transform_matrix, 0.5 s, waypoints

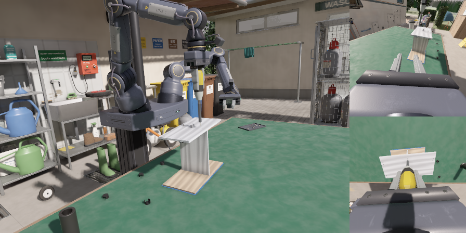R 492 -211 352, 0 0 -100, 10 -100 0, 33. L 439 147 207, 34 -92 -19, -94 -35 0, 32. Base. Camera 929 -908 436, -61 76 -23, 79 61 -7
right matrix: 0.995 0.097 0.001 0.492 0.097 -0.995 0.000 -0.211 0.001 0.000 -1.000 0.352; gripper: 0.033
left matrix: 0.066 -0.938 0.341 0.439 -0.179 -0.347 -0.920 0.147 0.982 -0.001 -0.191 0.207; gripper: 0.032
base: 0.000 0.000 0.000

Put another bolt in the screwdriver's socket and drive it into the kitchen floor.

right matrix: 0.995 0.096 0.000 0.492 0.096 -0.995 0.000 -0.210 0.000 0.000 -1.000 0.343; gripper: 0.000
left matrix: 0.066 -0.938 0.341 0.439 -0.178 -0.348 -0.921 0.147 0.982 0.000 -0.190 0.207
